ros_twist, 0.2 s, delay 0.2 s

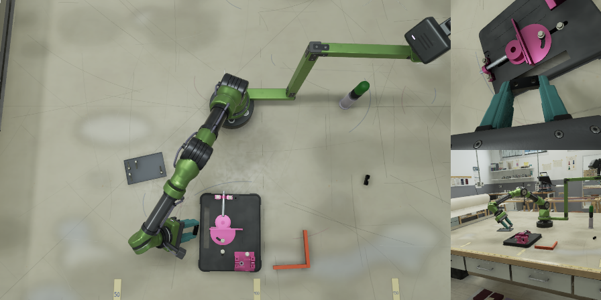R 460 -137 110, -14 62 -77, 91 -23 -35, 38. Camera 417 -34 1364, -18 1 -98, 0 100 1

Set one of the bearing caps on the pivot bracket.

twist: {linear: {x: 0.153, y: 0.195, z: -0.012}, angular: {x: 0.34, y: -0.54, z: 0.25}}
gripper: {position: 0.027}
